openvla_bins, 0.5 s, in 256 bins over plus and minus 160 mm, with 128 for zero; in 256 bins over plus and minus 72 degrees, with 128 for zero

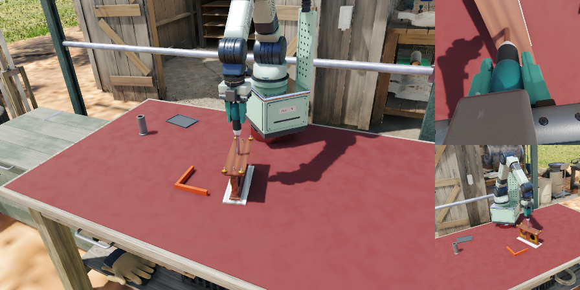R 63 -89 1124, 8 86 50, -92 -13 36, 34. Camera 760, -7 -86 -50

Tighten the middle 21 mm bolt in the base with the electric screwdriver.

128 129 128 128 128 128 65
